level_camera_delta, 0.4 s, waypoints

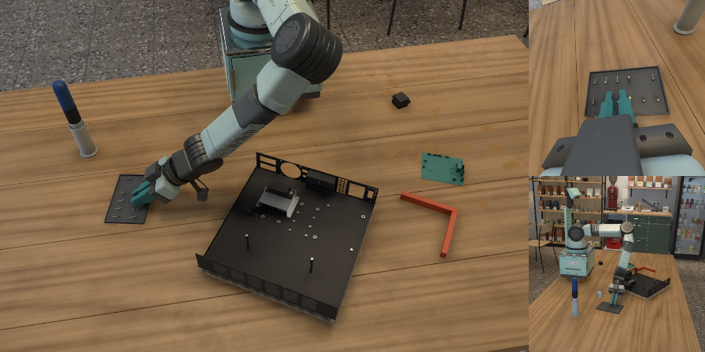R -321 870 671, -77 63 -4, -6 0 100, 11. Camera 892, -2 76 64, 100 2 0

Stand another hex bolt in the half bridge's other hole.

R499500500500500500496
